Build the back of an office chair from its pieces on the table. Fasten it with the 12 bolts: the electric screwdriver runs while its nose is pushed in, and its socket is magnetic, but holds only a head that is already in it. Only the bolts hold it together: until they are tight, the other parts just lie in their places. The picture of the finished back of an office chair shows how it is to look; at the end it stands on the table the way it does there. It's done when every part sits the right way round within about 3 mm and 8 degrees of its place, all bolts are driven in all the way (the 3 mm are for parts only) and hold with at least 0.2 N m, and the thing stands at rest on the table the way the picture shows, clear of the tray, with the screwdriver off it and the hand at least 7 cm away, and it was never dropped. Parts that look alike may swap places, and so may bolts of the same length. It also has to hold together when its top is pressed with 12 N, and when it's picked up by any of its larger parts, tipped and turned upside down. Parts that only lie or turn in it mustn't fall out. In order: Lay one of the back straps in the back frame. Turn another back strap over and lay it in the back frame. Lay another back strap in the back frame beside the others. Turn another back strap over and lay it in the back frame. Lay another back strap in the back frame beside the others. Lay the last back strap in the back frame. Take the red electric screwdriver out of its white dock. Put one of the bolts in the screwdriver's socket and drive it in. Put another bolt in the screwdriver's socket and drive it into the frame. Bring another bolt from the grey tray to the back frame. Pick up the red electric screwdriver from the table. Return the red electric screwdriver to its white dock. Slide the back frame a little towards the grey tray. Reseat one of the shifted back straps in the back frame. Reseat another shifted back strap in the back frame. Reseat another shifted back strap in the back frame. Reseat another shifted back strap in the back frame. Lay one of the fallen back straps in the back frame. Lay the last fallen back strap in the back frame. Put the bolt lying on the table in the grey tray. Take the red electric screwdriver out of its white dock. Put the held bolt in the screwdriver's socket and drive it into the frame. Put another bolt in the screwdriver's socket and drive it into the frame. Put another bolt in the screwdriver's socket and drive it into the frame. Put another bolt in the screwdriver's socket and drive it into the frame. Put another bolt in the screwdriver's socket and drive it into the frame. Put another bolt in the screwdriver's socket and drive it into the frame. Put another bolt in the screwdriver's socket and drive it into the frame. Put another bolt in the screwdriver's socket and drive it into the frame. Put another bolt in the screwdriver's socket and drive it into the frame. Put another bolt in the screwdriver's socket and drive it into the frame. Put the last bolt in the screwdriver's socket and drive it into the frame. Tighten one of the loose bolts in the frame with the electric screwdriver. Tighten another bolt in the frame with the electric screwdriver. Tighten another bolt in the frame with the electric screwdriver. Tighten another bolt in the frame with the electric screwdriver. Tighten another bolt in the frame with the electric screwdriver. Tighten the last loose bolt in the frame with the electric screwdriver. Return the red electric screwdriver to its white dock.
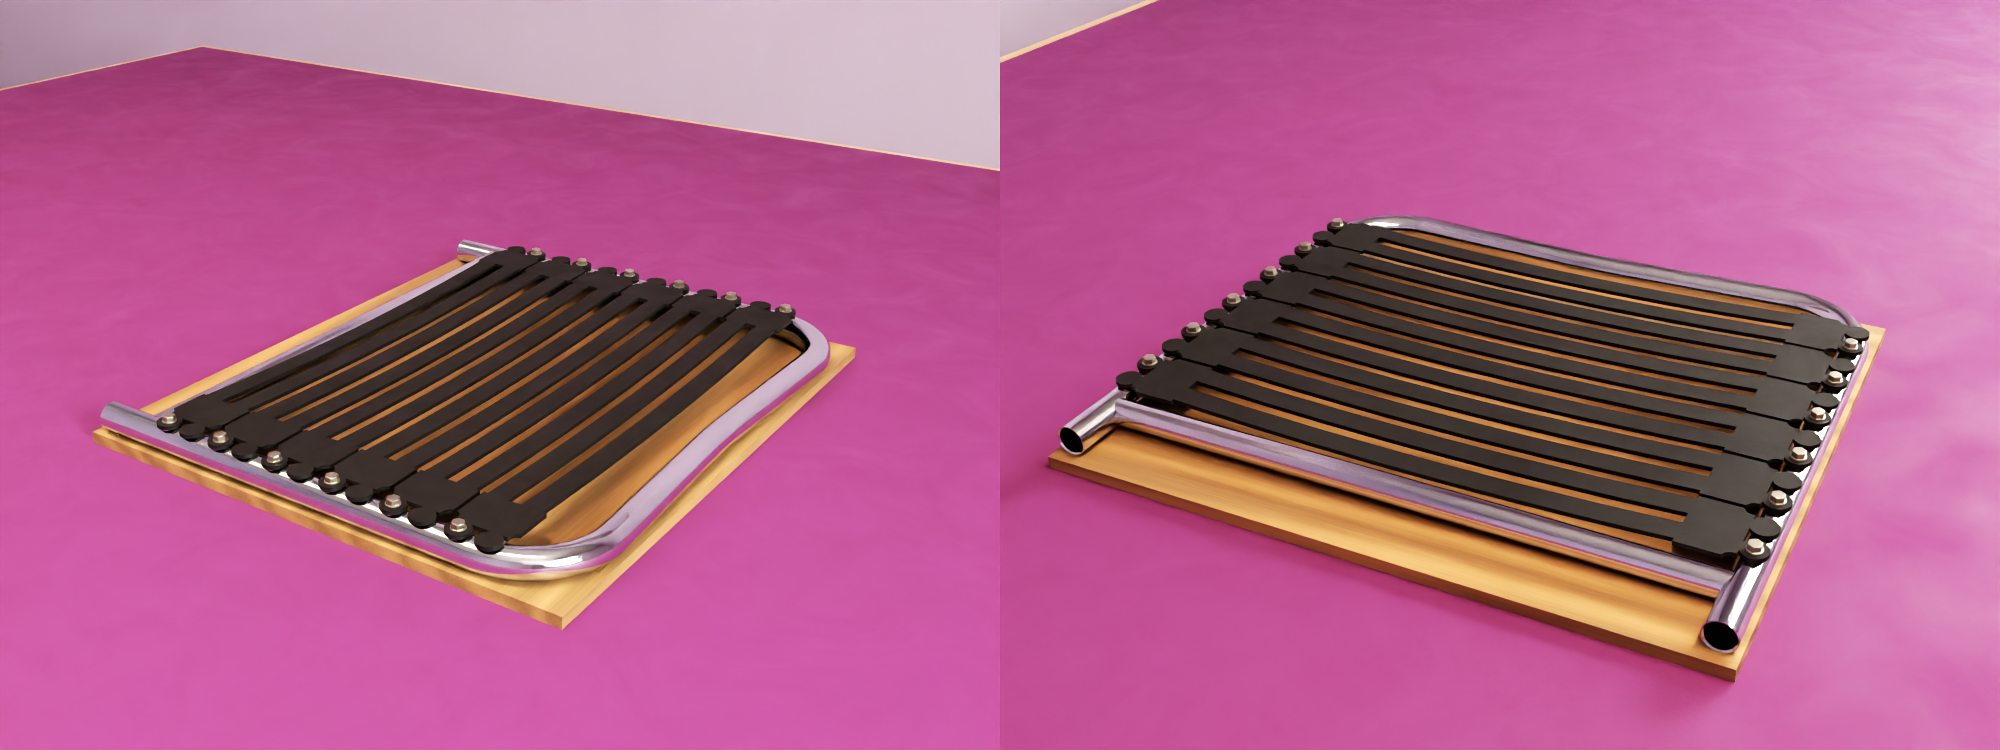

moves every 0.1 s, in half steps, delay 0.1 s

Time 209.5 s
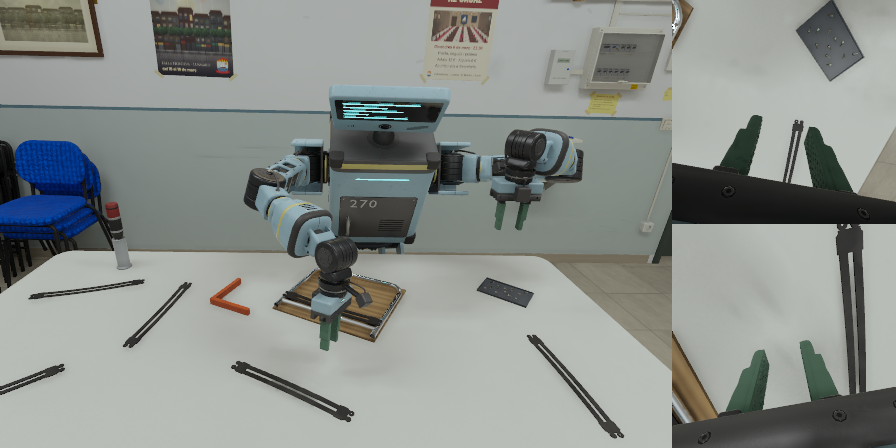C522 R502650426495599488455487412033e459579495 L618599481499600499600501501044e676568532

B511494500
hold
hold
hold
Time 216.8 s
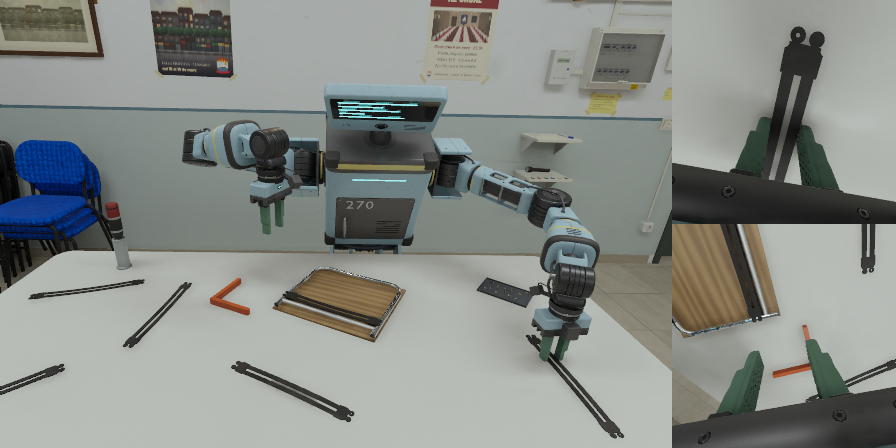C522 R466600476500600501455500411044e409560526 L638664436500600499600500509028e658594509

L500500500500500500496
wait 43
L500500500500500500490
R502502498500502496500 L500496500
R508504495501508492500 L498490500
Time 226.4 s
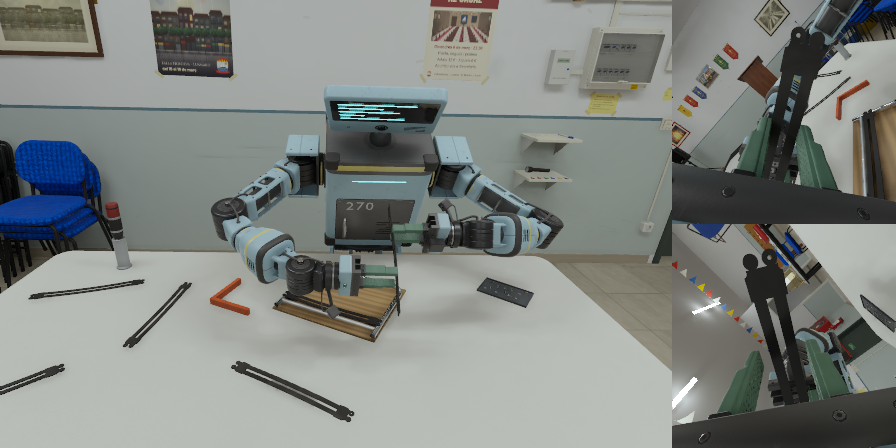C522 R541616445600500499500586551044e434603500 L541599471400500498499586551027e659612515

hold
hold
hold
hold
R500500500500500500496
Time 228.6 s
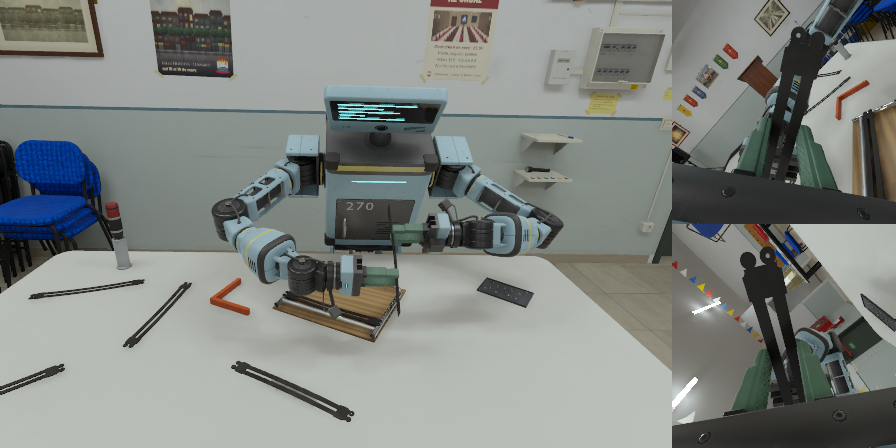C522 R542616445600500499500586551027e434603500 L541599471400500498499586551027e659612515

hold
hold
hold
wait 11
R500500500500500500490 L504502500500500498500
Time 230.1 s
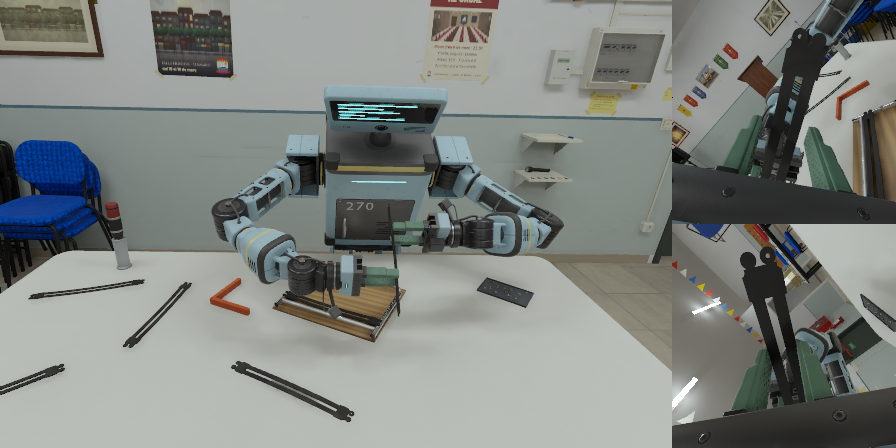C522 R542616445600500499500586550027e434603500 L541599471400500498499586551044e659611515

L514504499497500490500
R500498502498500502500 L528504500492500481500
R500490502494500506500 L548508502487502467500e537426511
R500480504487502513500 L570510502484504453500
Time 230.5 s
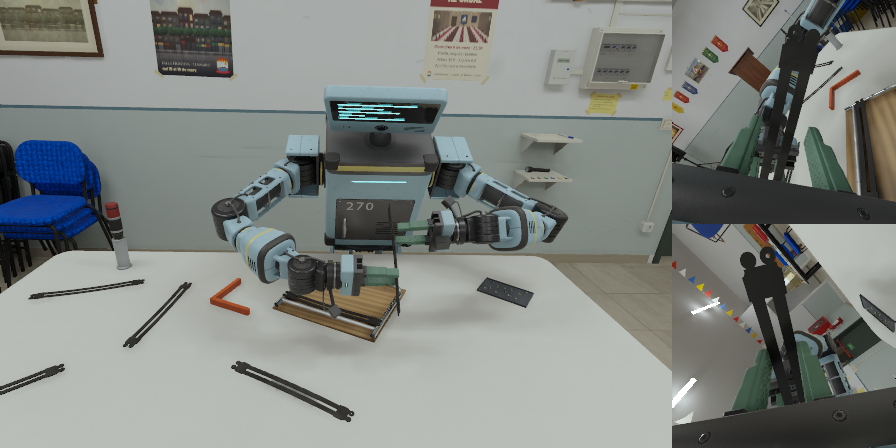C522 R542615445600501499499587550027e434603500 L546599471401511498509588547044e662607516

R497466512478502522500 L593512503481506441500
R495456518468500531500 L607512504481508433500
R498444522461496537500 L613508507480510429500
R500442526459492541500 L613502509482514429500e514434519
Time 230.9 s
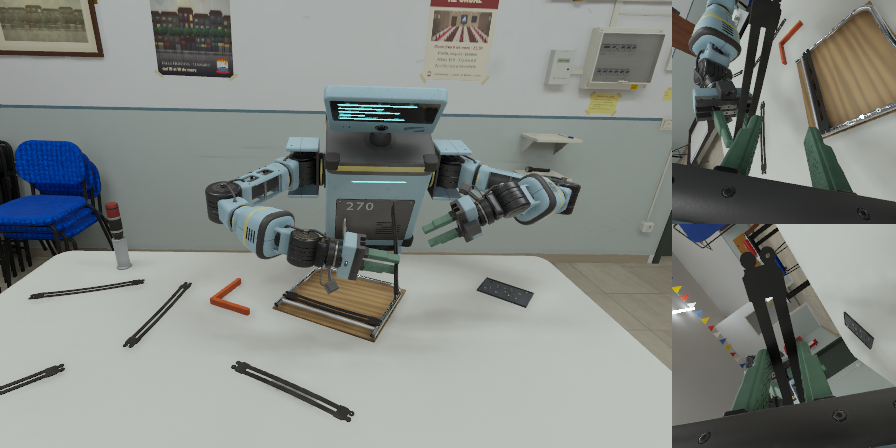C522 R541607448598519496483593531027e430591500 L567602472415553498550580534044e670588521

R497450534459490545500 L615496511484516431500
R494466545459488545500 L617494513486518431500
R494490553460484547500 L620494515488522429500
R494510551462480547500 L613490511491522433500e494460500
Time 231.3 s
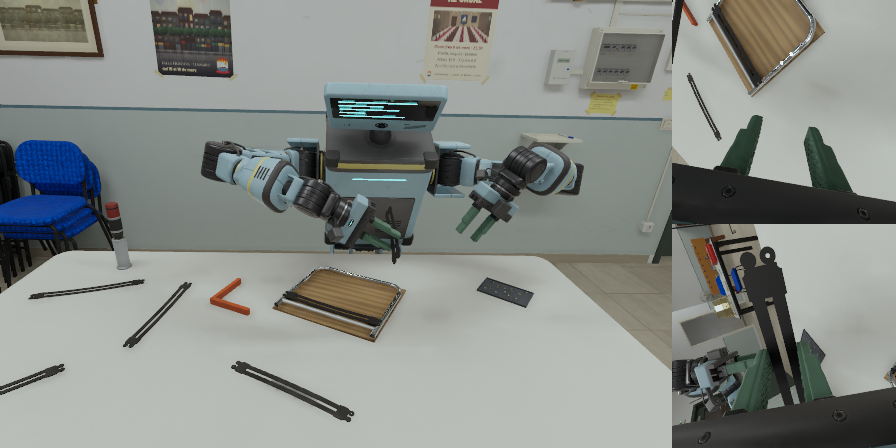C522 R540597456587549493451587499027e430563503 L592601475453588498587546518044e673576525

R494536545466478547500 L599494508495520440500
R493556535468474547500e536450503 L579496508498516450500
R492570523470472547500e537482487 L555496508499512464500
R491580515474470546500e540502475 L535498505500508478500
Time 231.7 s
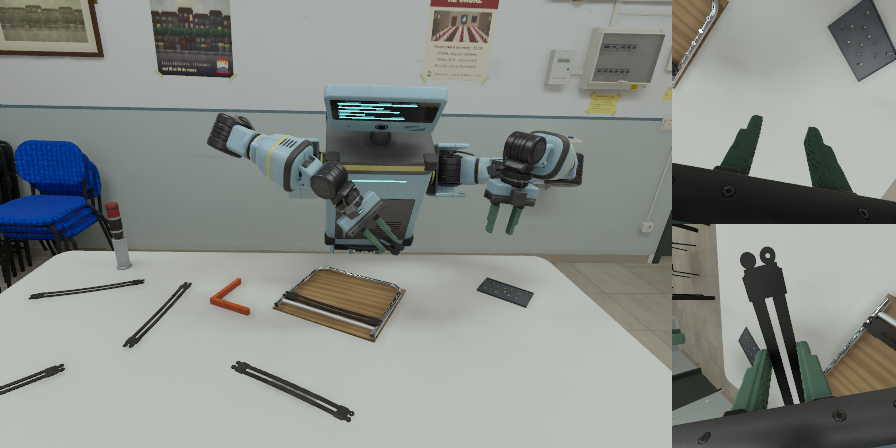C522 R539606465566575490427560466027e436547506 L612599478492600498600508504044e672570526

R493580509476468546500e548510468 L514498503501504490500
R493582507478466548500
R493582507482464548500
R493582507486462547500
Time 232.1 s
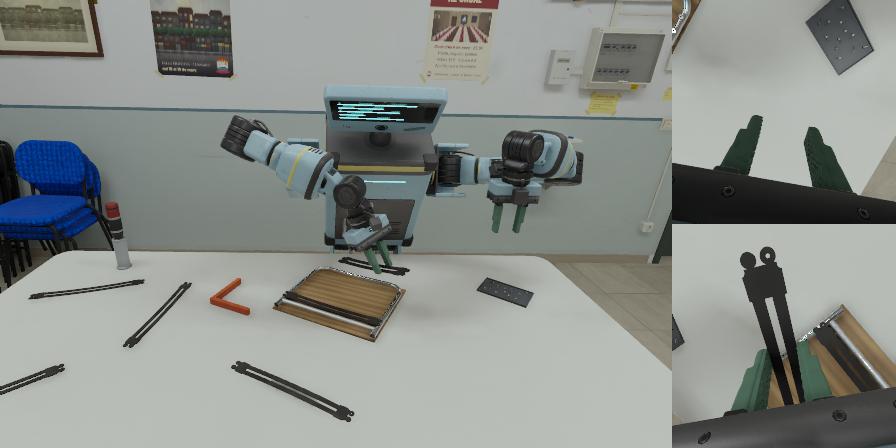C522 R537624467539592488424524439027e447547500 L615599478499600499600501502044e672569526

R491582507490462547500
R487578507492462547500
R489570511495466541500
R493556513499472532500
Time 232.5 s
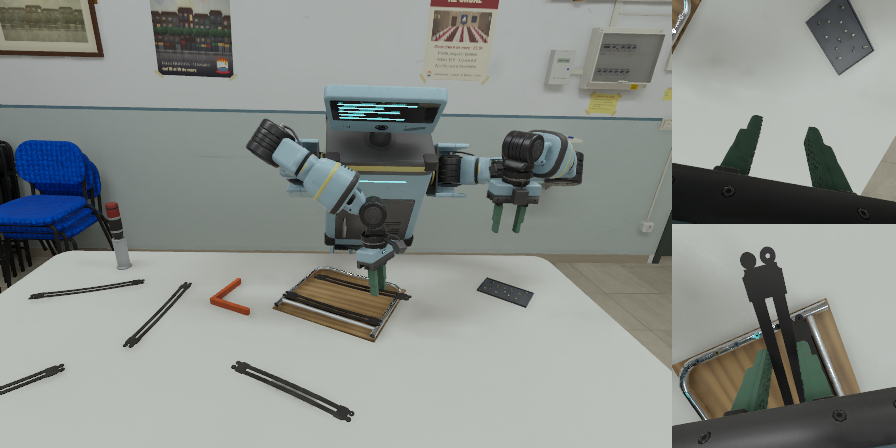C522 R535642469508599488443495418027e464549494 L615599478499600499600501502044e672569526

R495538508500480524500
R498522504499488514500
R498510502500496506500
hold
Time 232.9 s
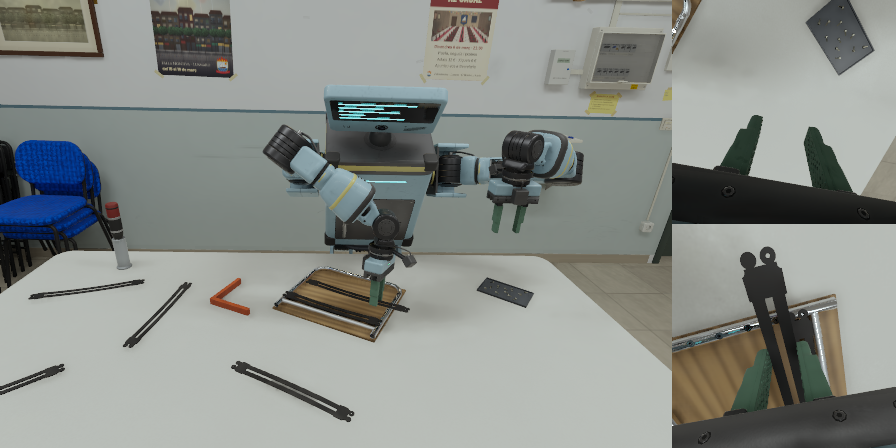C522 R534650470494599487456486411027e475552492 L615599478499600499600501502044e672569526

R500500500500500500500
hold
hold
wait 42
R494502504
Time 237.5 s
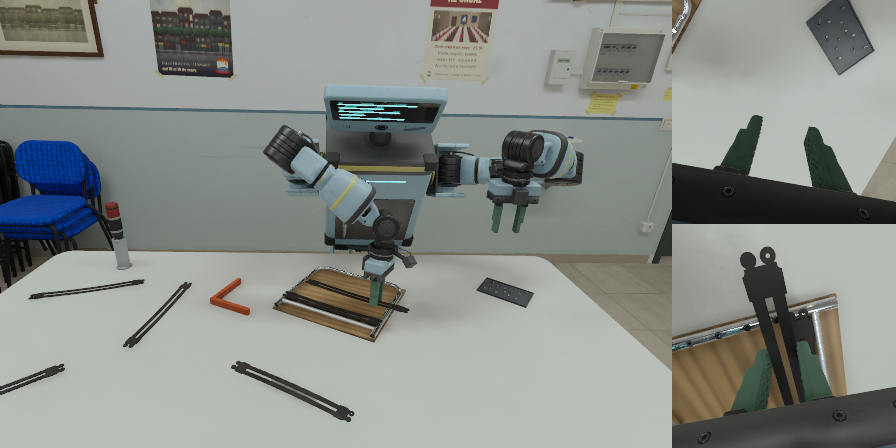C522 R534650470494599488456486412027e475552492 L615599478499600499600501502044e672569526

R489506509
R481512514e480512496
R473518516e467522495
R468524521
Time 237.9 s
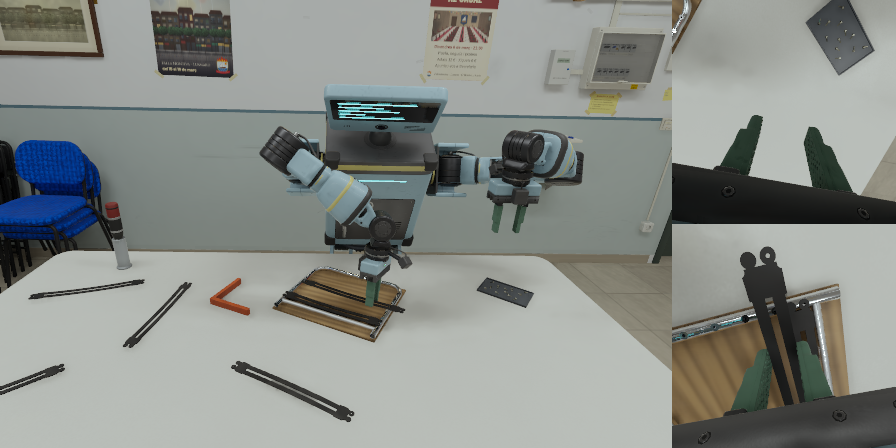C522 R531652473494599488456486411027e473553491 L615599478499600499600501502044e672569526

R464526523502500502500
R468522521
R474524520e474520496
R481520516e473526494
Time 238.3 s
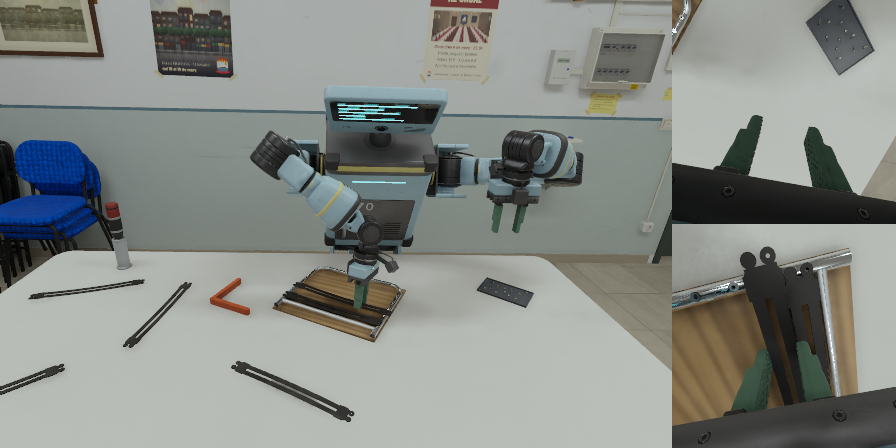C522 R524657477493599488456486411027e467556491 L615599478499600499600501502044e672569525

R487516509
R492510503
R496506502
hold
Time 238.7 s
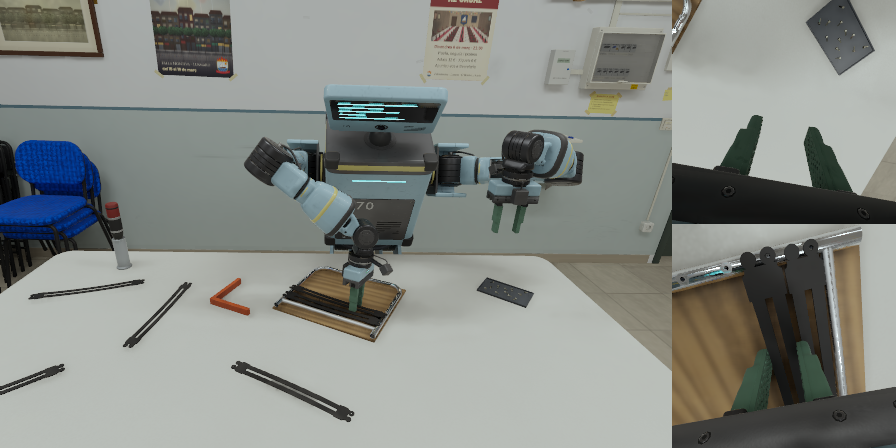C522 R521660479494599488456486411027e463559490 L615599478499600499600501502044e672569526

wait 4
R498502500
R498504498
R498504496
hold
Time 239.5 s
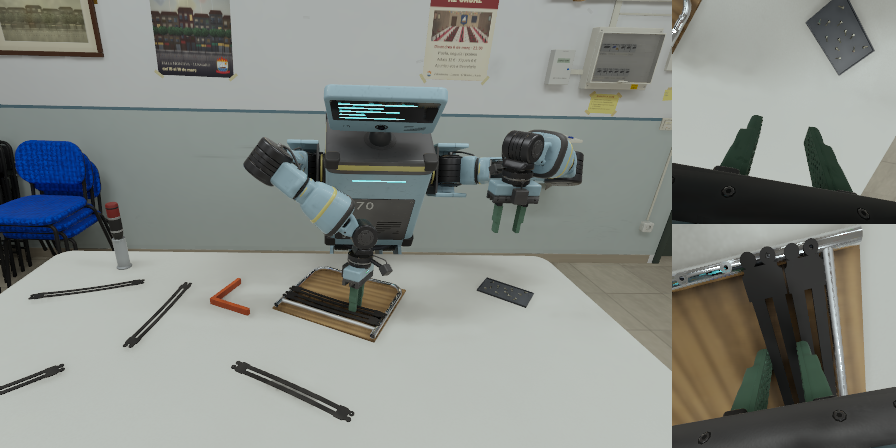C522 R521660479494599488456487411027e463560490 L615599478499600499600501502044e672569526

R498502498500500502500
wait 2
R498502498500500502514
R498502498500500502506
hold
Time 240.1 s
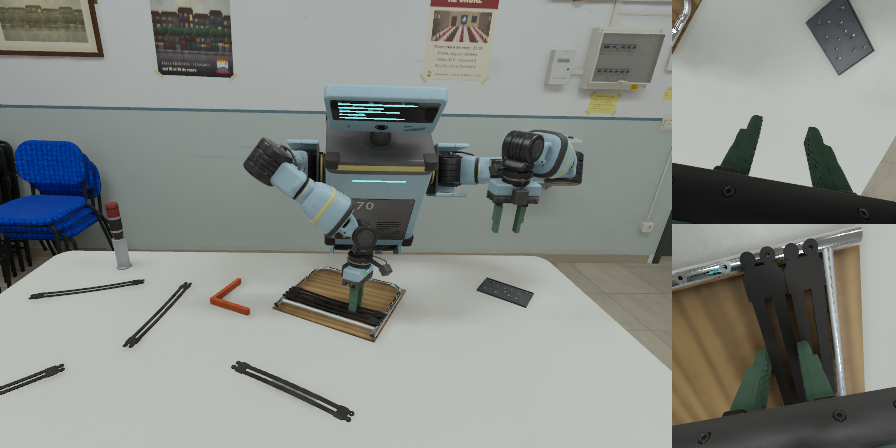C522 R521660478494599488456487411035e463560490 L615599478499600499600501502044e672569526

hold
hold
hold
hold
hold
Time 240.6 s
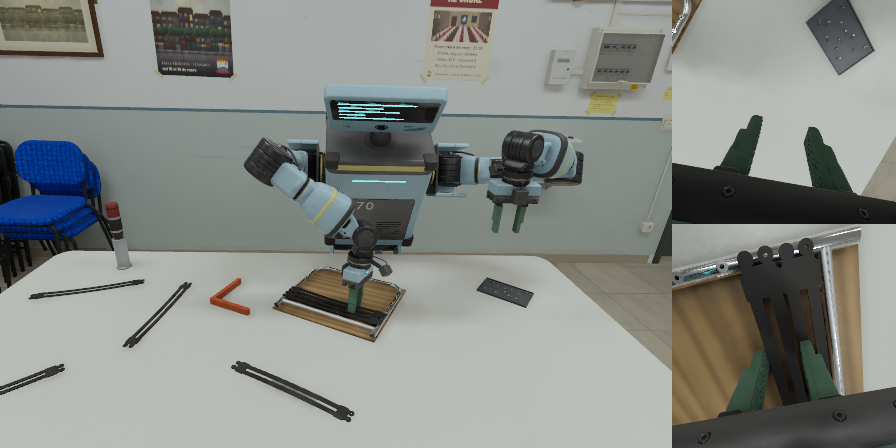C522 R521660478493599488456486411033e463560490 L615599478499600499600501502044e672569526

hold
hold
hold
hold
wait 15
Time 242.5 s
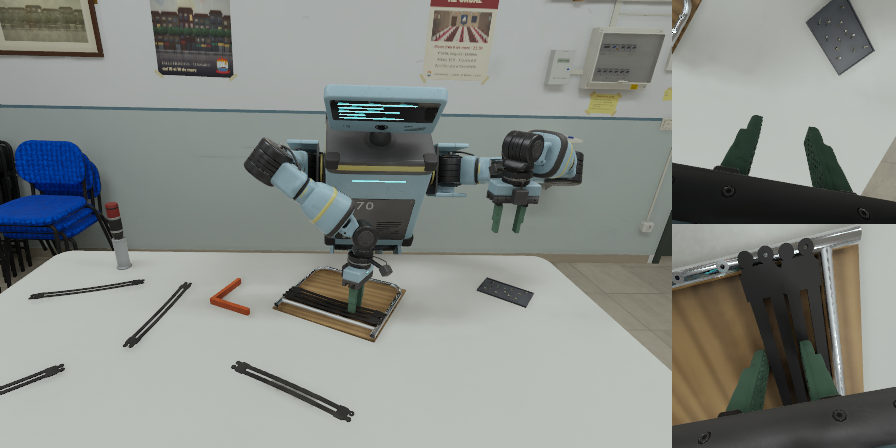C522 R521660478493599488456486411033e463560490 L615599478499600499600501502044e672569526

hold
hold
hold
hold
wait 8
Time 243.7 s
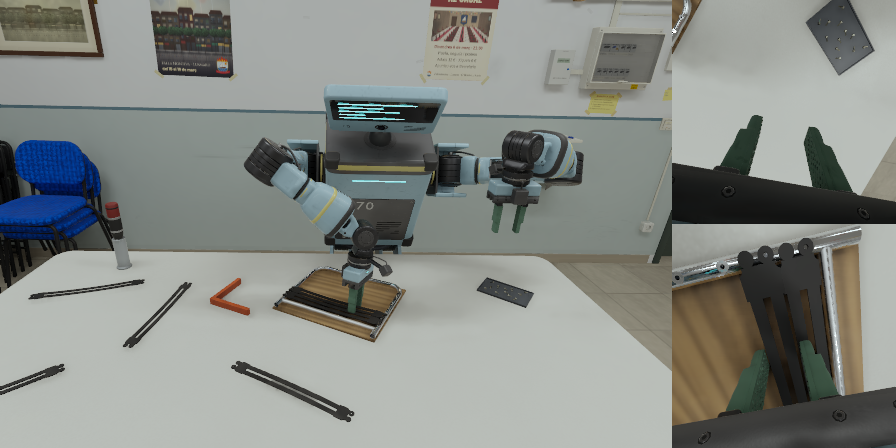C522 R521660478493599488456486411033e463560490 L615599478499600499600501502044e672569526

hold
hold
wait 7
R498496500
R494490500500502500511
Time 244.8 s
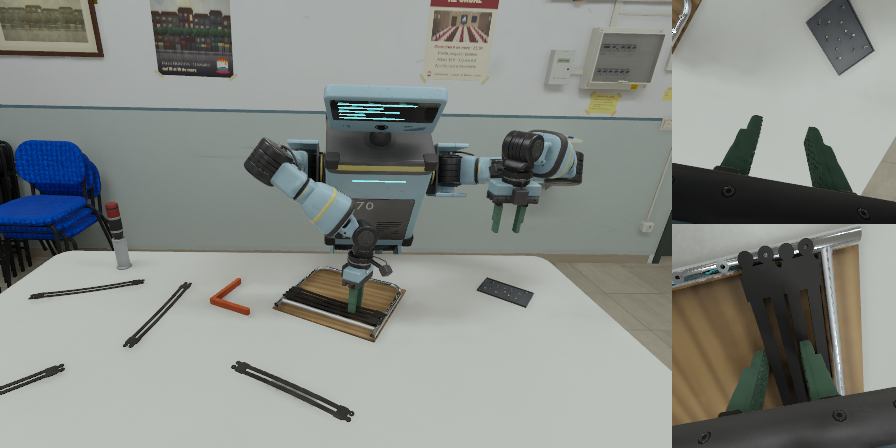C522 R521660478493599488456486411033e463560490 L615599478499600499600501502044e672569526

R484484499500504500500
R470482496500508498500
R449482490500514498500e431510516
R431486485502518498500
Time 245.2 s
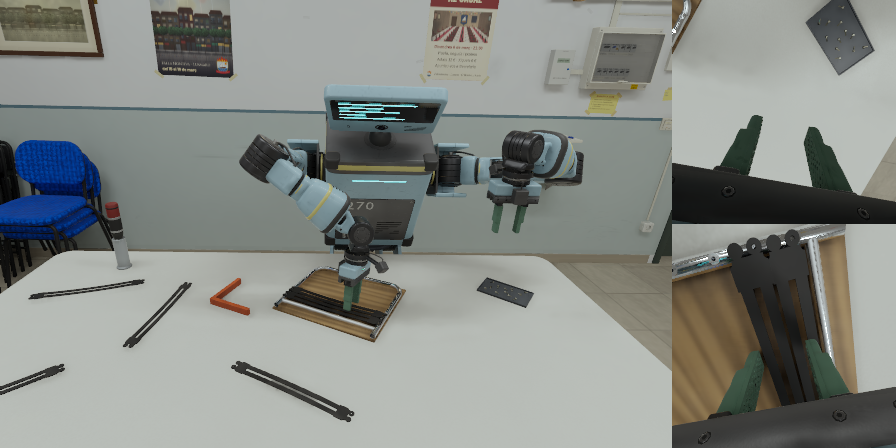C522 R517657478493599488453486413044e459558492 L615599478499600499600501502044e672569526

R414490483502522496500e402522532
R406492479502524496500e395528542 L500500500
R400496482502524496500e398534548 Le500496500
R402498484502524498500e408536554
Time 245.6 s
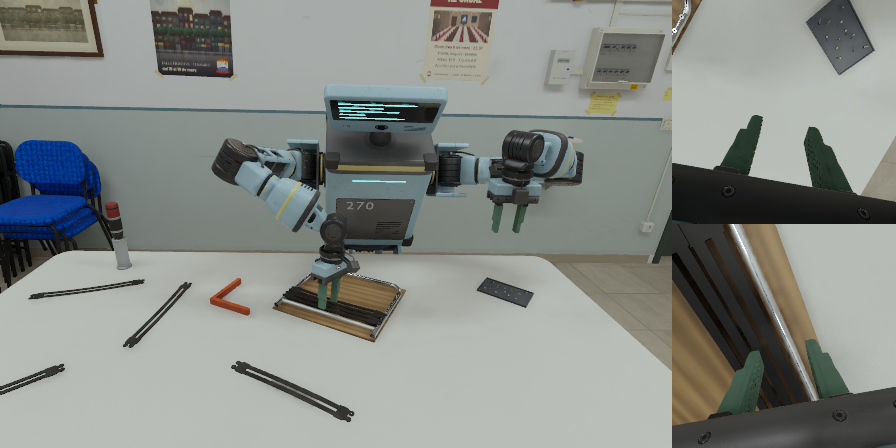C522 R499655474495599490439489421044e437563498 L615599478499600499600501502044e672569526

R404498482500524498500 Le500494502
R405502486502524498500e432520556
R408494479500524496500e436528557
R405504486504526498500
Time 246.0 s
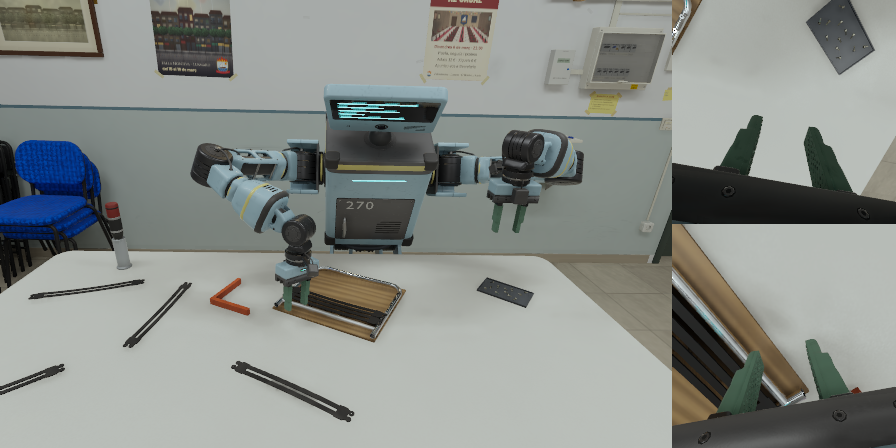C522 R478654470496600492426491434044e419568511 L615599478499600498600501502044e672568526

R402500484502526498500
R403502486502524498500
R402500482502524498500
R404498482502524498500
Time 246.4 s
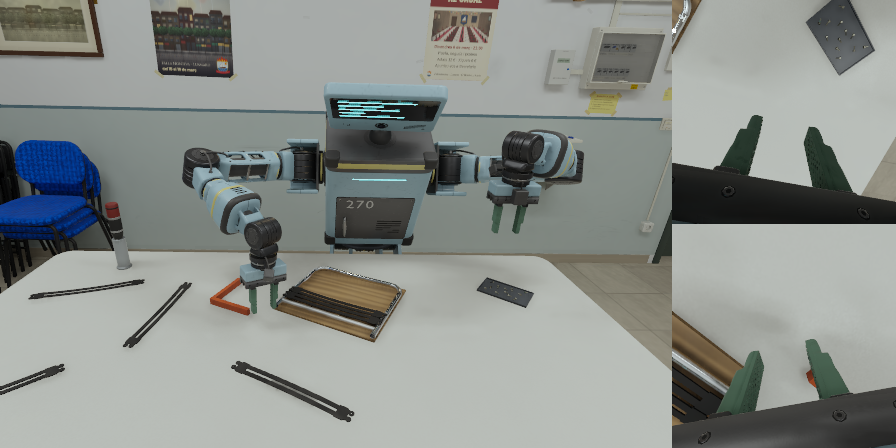C522 R456654467497600495414495449044e408573523 L615599478499600499600501502044e672568526

R404498482502524498500
R404500484502524498500
R404500484502524498500
R402498482502526500500
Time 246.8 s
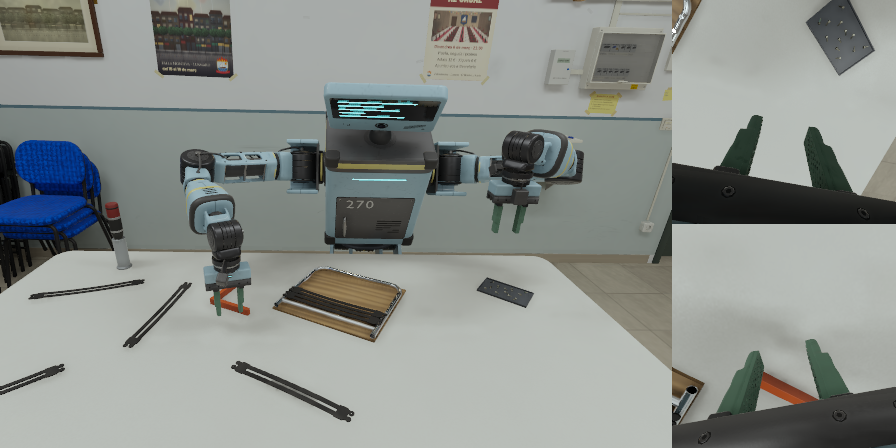C522 R434654462498600497406497466044e403576531 L615599478499600499600501502044e672568526

R402496480502526500500e496500506
R406496479502524498500
R410496479502524498500
R410498479502524500500
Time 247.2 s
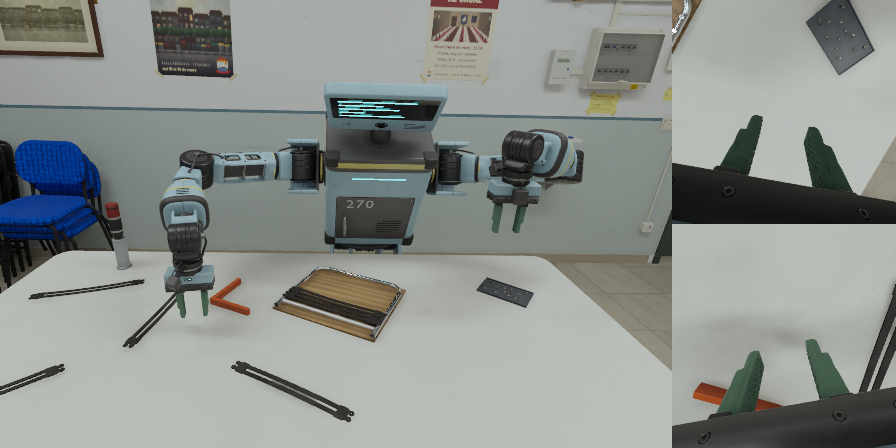C522 R413653458500600499401500485044e402577532 L615599478499600499600501502044e672568526

R408500479502524500500
R404500480502524500500
R414498483502522500500
R429498490500518502500
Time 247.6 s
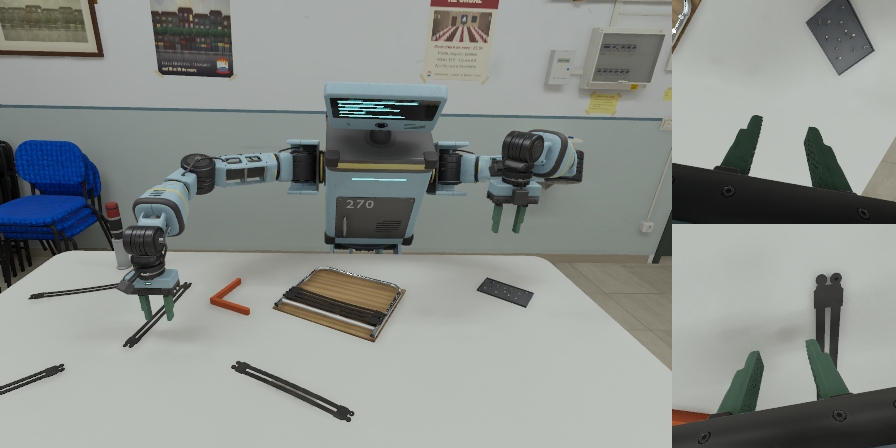C522 R392653453501600501400501503044e405579527 L615599478499600499600501502044e672568526

R449498494500514502500
R466498497500510500500
R482500497
hold
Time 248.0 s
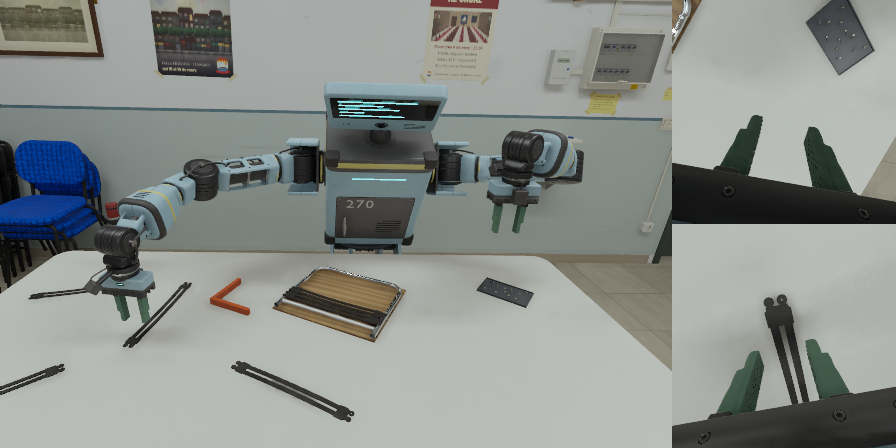C522 R380653452501600501401501514044e409582521 L615599478499600499600501502044e672568526

hold
hold
hold
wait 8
R502506506
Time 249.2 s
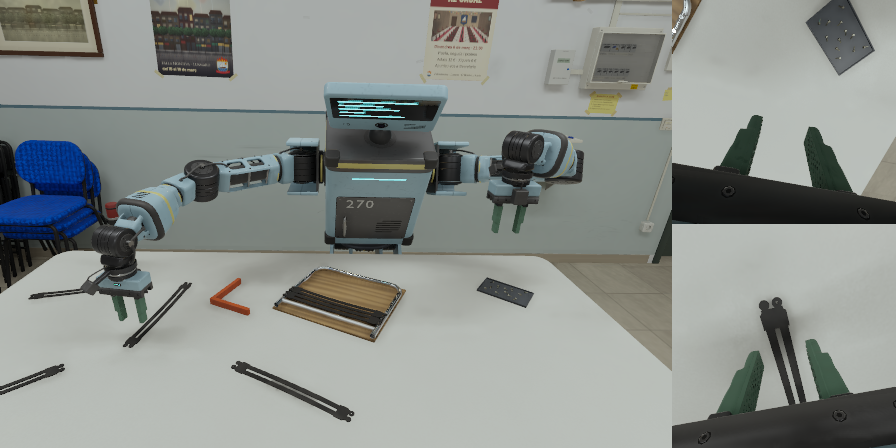C522 R379653452501600501401501515044e409582521 L615599478499600499600501502044e672568526

R505512514
R506520524
R508526529498500502500
R509534533
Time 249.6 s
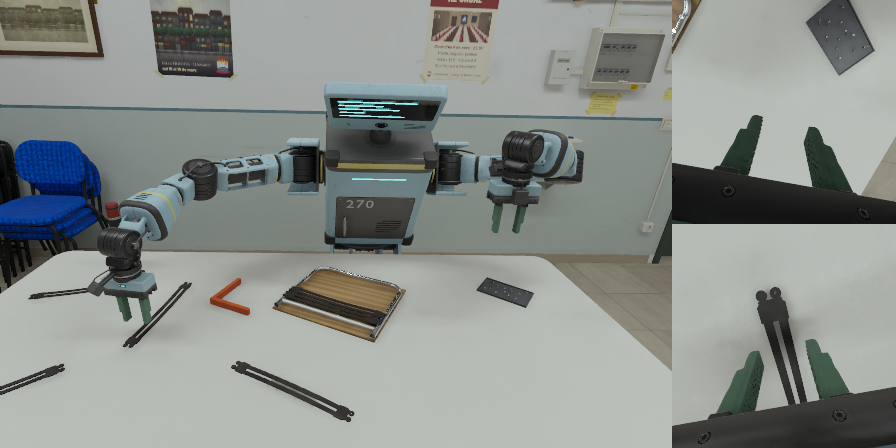C522 R381656456501600501401500515044e406582525 L615599478499600499600501502044e672568526

R509536533
R506530528
R505522518
R505514508
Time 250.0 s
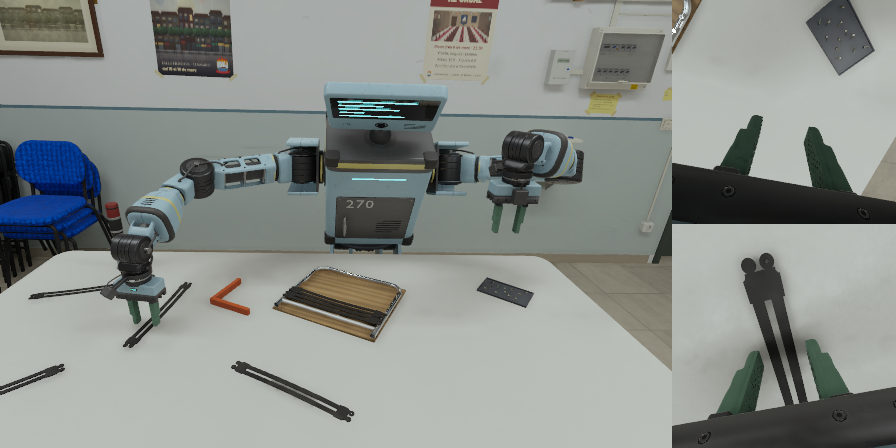C522 R382663462500600500401500515044e402583532 L615599478499600499600501502044e672568526

R500510502
R500504500498500500500
hold
hold
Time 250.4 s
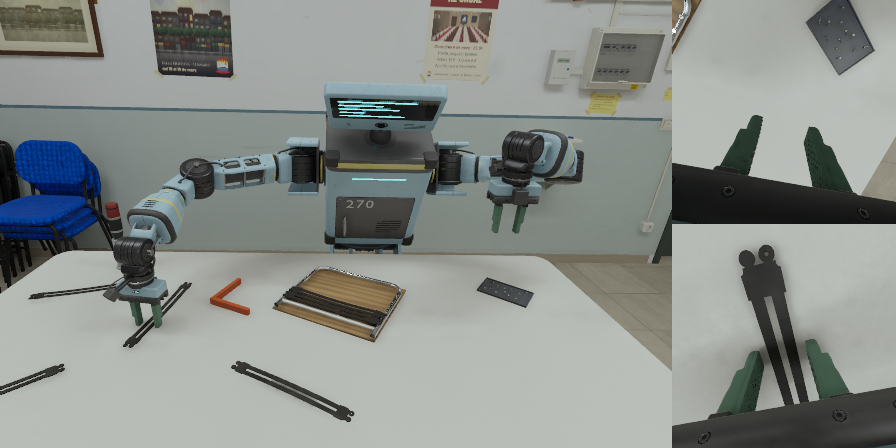C522 R383665463500600500401500515044e402584533 L615599478499600499600501502044e672568526

hold
hold
hold
R498502500
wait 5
R500502498500500500496
hold
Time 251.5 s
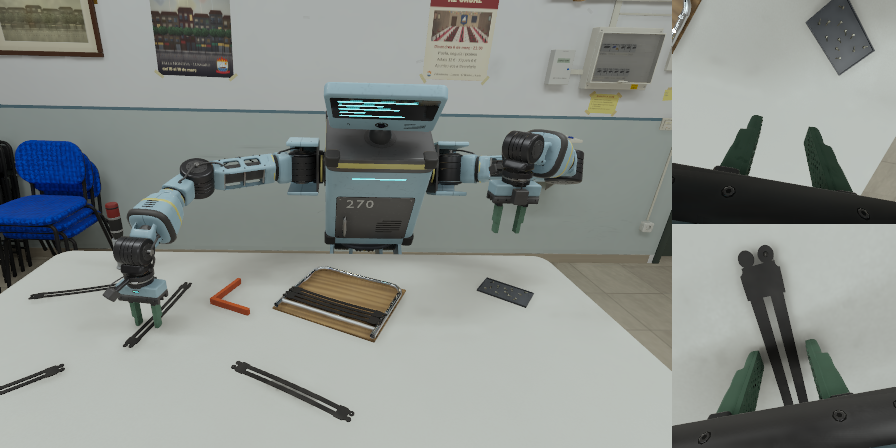C522 R382665463500600500401500515044e402584533 L615599478499600499600501502044e672568526

R500502500500500500496
hold
R500502500500500500496
hold
